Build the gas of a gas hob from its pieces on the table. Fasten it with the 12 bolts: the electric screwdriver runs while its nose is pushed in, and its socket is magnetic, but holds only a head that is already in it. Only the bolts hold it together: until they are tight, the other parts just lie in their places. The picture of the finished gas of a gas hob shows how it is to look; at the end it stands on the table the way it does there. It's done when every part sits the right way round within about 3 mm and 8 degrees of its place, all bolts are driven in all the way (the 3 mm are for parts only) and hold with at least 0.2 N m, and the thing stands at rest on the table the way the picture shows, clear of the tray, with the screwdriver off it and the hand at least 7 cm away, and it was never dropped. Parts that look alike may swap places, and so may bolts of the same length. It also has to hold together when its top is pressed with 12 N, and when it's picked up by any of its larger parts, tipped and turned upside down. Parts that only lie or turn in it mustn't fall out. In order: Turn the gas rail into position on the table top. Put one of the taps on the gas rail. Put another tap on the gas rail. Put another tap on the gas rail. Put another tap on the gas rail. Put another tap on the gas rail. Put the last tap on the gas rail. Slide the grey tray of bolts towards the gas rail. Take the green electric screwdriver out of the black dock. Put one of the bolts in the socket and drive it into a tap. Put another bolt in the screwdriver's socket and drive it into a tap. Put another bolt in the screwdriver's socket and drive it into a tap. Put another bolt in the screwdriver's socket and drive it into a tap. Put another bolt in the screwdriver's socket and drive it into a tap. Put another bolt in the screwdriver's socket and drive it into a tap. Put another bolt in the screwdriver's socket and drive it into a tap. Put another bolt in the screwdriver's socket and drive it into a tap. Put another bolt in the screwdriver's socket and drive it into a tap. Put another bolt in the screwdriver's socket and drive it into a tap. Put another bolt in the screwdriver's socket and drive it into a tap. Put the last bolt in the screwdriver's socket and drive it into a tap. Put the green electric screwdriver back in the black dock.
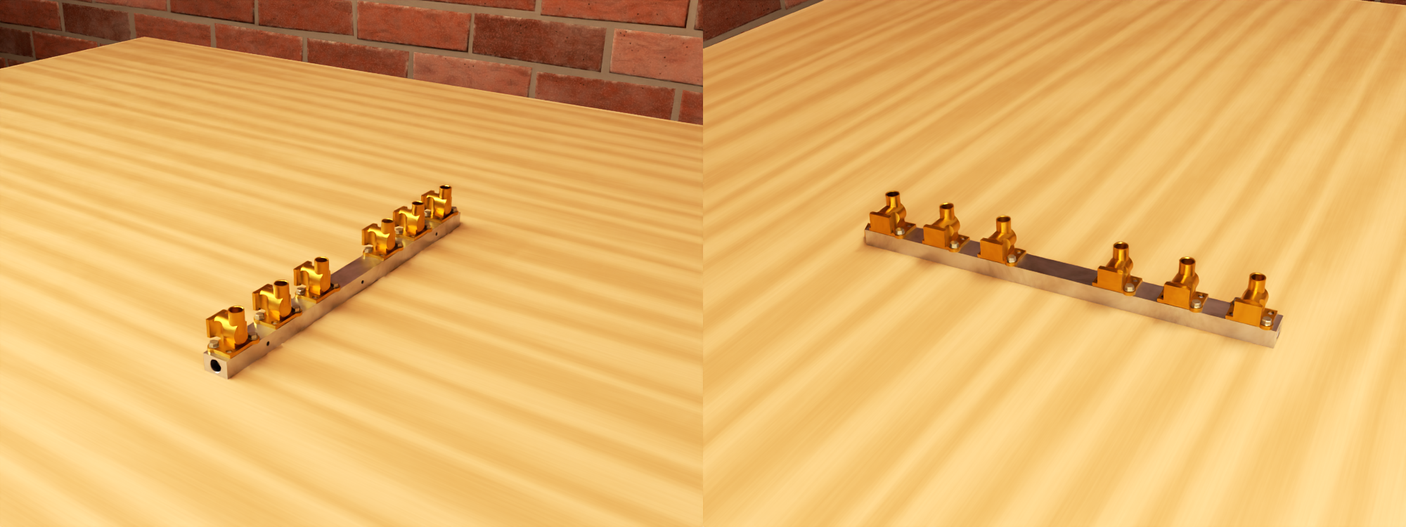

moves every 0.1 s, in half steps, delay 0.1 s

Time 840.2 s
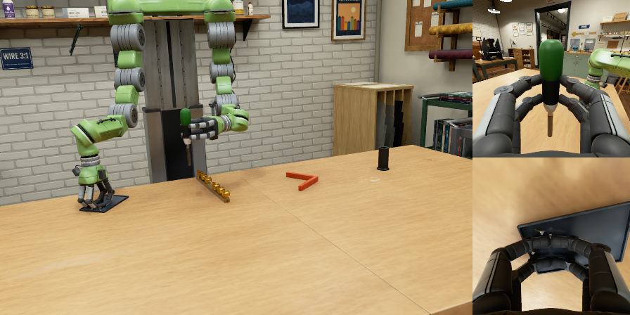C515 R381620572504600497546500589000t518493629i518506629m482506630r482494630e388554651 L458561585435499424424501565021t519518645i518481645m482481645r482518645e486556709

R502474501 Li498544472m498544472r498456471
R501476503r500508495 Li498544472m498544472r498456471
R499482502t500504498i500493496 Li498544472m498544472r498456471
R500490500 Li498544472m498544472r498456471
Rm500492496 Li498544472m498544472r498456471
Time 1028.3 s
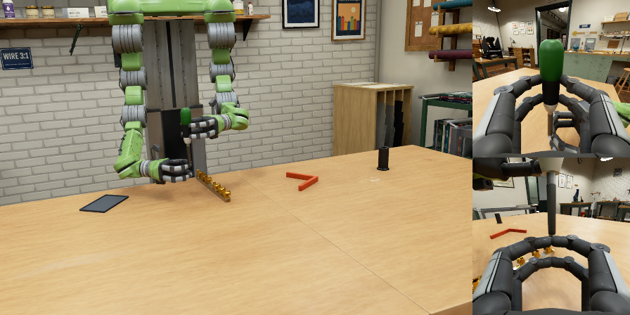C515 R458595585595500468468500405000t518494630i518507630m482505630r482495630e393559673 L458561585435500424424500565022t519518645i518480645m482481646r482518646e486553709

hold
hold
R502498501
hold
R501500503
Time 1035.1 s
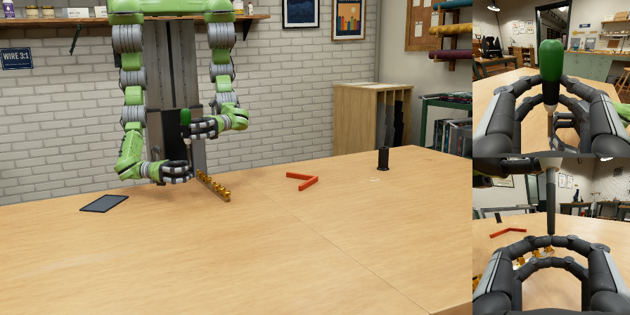C515 R458596585595500468468499405000t519494630i518507630m482505630r482495630e393559673 L458561585435500424424500565022t519518645i518480645m482481646r482518646e486554709

R503498499
R504498501
hold
R499498504
hold
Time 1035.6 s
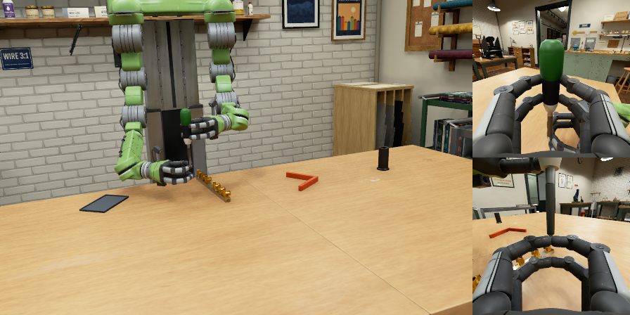C515 R459596585595500468468499405000t519494630i518507630m482505630r482495630e393559672 L458561585435500424424500565022t519518645i518481645m482481646r482518646e486554709

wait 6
R499496502
hold
R499492502
R499486502
R499484502
R500484500
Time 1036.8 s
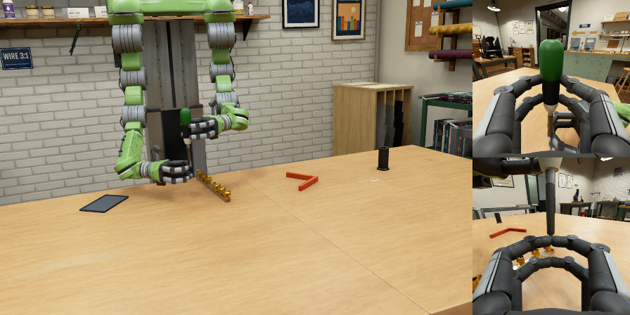C515 R459595585595500468468500405000t519494630i518507630m482505630r482495630e393559673 L458561585435500424424500565022t519518645i518480645m482481646r482518646e486553709

R500488500
R502490501
hold
R500492500
R498494499 Lr500455469
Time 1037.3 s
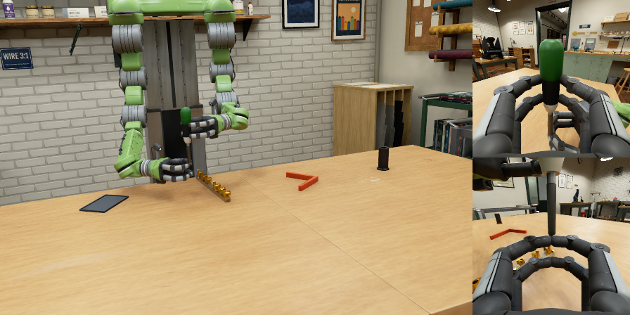C515 R459594585595500468468499405000t519494630i518507630m482505630r482495630e393559673 L458560585435499424424500565022t519518645i518480645m482481646r482519646e486553709

R497498501
R499500504
R500502504m500472476
R500500504t499516488i500473473m500473477r500527477
hold
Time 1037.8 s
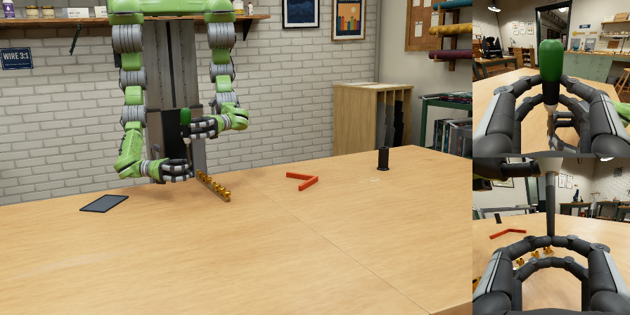C515 R459595585595500468468499405000t519494630i518507630m482505630r482495630e393559673 L458561585435500424424499565022t519518645i518480645m482481646r482519646e486554709

hold
Rt500514491i500475477m500476481r500524481
Rt501513492i500477479m500477483r500523483
Rt501513491i500476478m500477482r500523482
Ri500476477m500476481r500524481
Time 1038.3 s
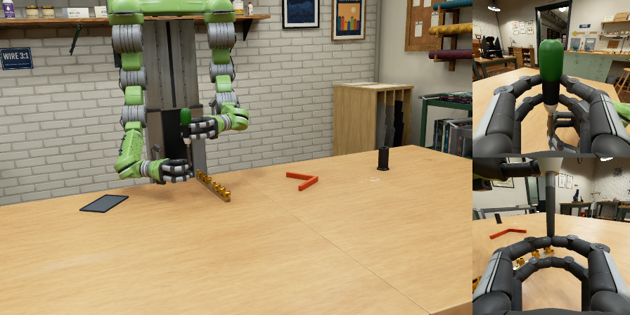C515 R459595585595500468468500405000t518494630i518507630m482505630r482495630e393559673 L458561585435500424424499565022t519518645i518480645m482481646r482519646e486554709

Rt500514490i500475476m500475480
R499498502t500513491i500477479m500477482r500523482
Rt500506496i500488491m500488493r500512493
Rt500499500i500499500m500499500r500501500
Ri500501500m500501500r500499500
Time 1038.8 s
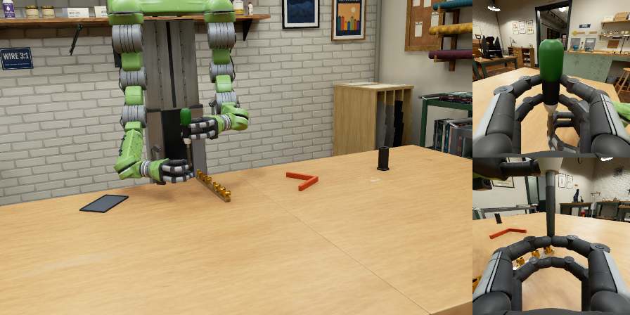C515 R459595585595500468468500405000t518494630i518506630m482505630r482495630e393559673 L458561585435500424424499565022t519518645i518480645m482481646r482519646e486554709

Rt500498500i500502500m500501499
Rt500497500i500503500m500501499r500499499
Rt500495500i500505500m500503499r500497499
Rt500491500i500510500m500509500r500491500
Rt500494500i500511500m500508500
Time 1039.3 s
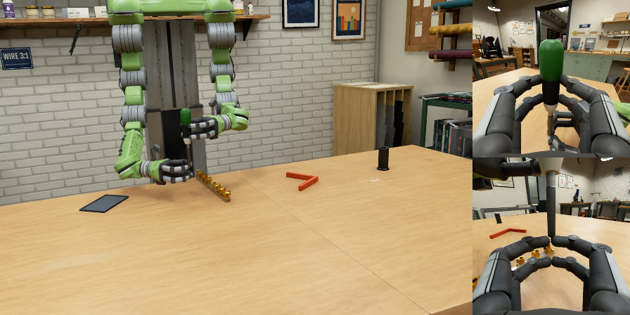C515 R459595585595500468468499405002t518490630i518509630m482508631r482492630e393559673 L458561585435500424424500565022t519518645i518480645m482481646r482518646e486554709

Ri500510500
Ri500503500
Ri500498500
Rt500499500i500497500m500501500r500499500
R496508505t500494500i500504500m500507500r500494500
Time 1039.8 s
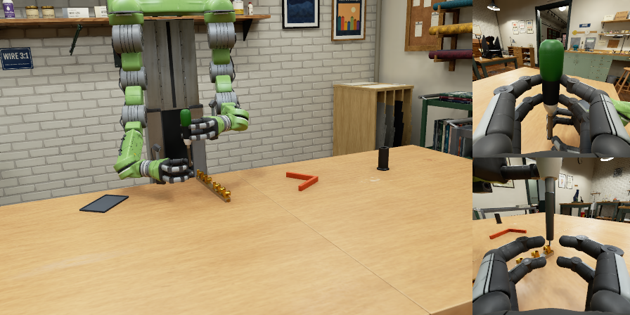C515 R459595585595500468468499405018t518484630i518519630m482516631r482484631e393559673 L458562585435500424424500565022t519518645i518481645m482481646r482518646e486554709

R491518505t500498500i500500501m500502500r500499500
R488524504t500495500i500505500m500506500r500494500
R489522502t500492500i500509500m500509500r500491500
R492516503i500509500
Rt500494501
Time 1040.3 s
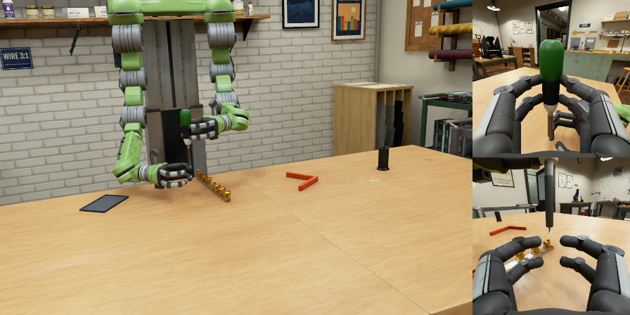C515 R456600585595500468468499405032t518476630i518524631m482524631r482476631e393560671 L458562585435500424424500565022t519518645i518480645m482481646r482518646e486554709

Rt500498500m500502500
hold
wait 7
R499498502 L501498503
R490498505 L511500500
R479500509 L526502495502500501500
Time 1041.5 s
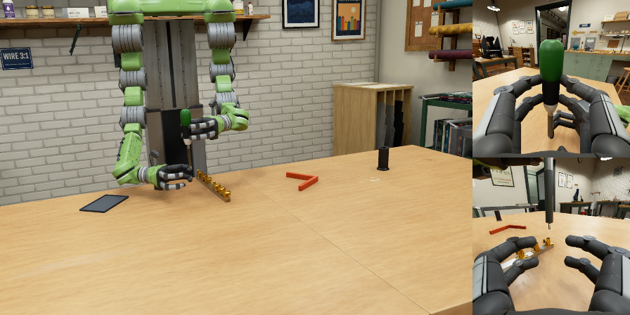C515 R456600585595500468468499405040t518472630i518528631m482528631r482472631e393560671 L458562585435500424424500565022t519518645i518481645m482481646r482518646e486554709

R474500511 L541506488503500503500
R473498509 L552510482504498501500
R471492504502500507500 L566512481506498502500
R467484498503498514500 L574512480506498502500
R457472490505496526500 L577512479506498502500
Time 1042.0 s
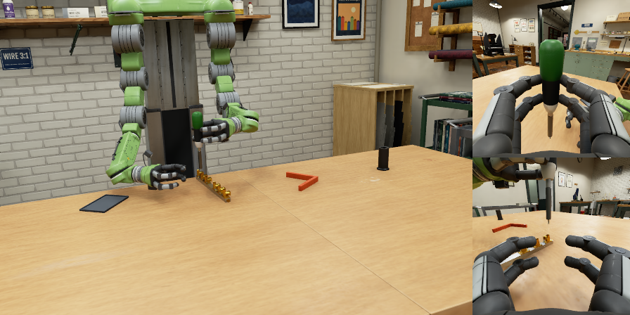C515 R450600587595502468468499405040t518472630i518528631m482528631r482472631e392560674 L470564581435501424424496565022t519518645i518481645m482481646r482518646e489553703

R444466484509494538500 L573510477506498502500
R430456481512492547500 L569510478506500502500
R420450479513492550500 L562512479506500502500
R416446480514492553500 L549524485506498502500
R413444481513492554500 L533538492
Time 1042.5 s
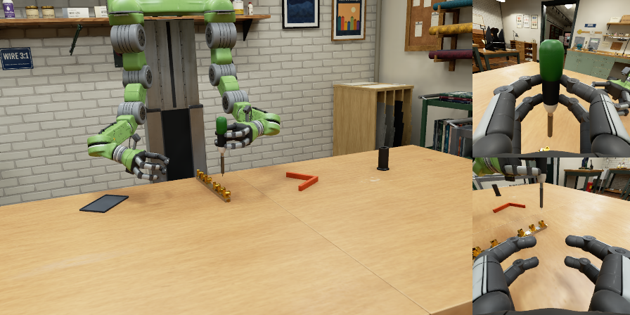C515 R434592583590536474474497404040t518472630i518528631m482528631r482472631e390555674 L489568575435503424424491564022t519518645i518480645m482481646r482518646e498550692

R413446481513492554500 L517544496
R416448480513492554500 L503542499
R422454480512492552500 L497532501
R428458481512492547500 L499520502
R439464485510494540500 L501508503
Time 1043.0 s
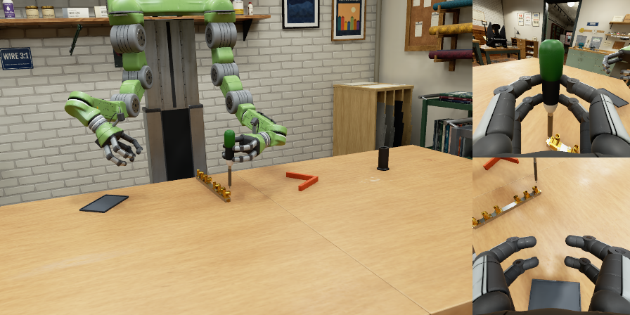C515 R411580578564575485481497402040t518472630i518528631m482528631r482472631e387545662 L493579573436504423423490564022t519518645i518480645m482481646r482518646e501550687

R451470487508494533500
R466480493506496524500
R478486496504498517500
hold
R497496501
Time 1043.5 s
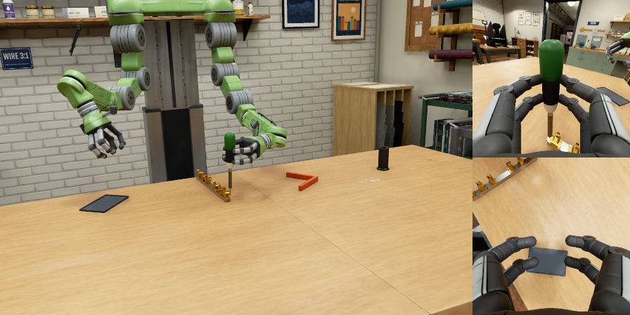C515 R399575575543590493485500401040t518472630i518528631m482528631r482472631e386537653 L493580573436504423423490563022t519518645i518480645m482481646r482518646e501550687

hold
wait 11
L499498502
L491500501
L483502500
L479508498
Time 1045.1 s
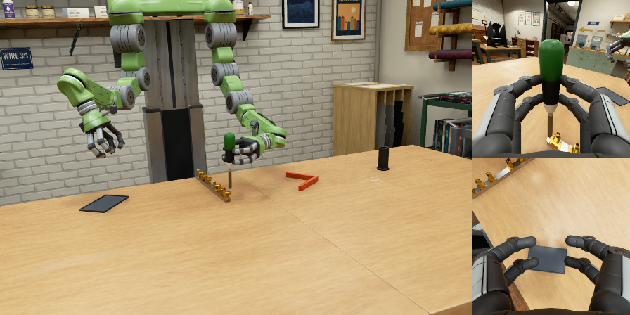C515 R398574574542591493485500401040t518472630i518528631m482528631r482472631e386537652 L492580573436504423423490563022t519518645i518480645m482481646r482518646e501550687

L480514496
L486514497
L496512499
L502506501
hold
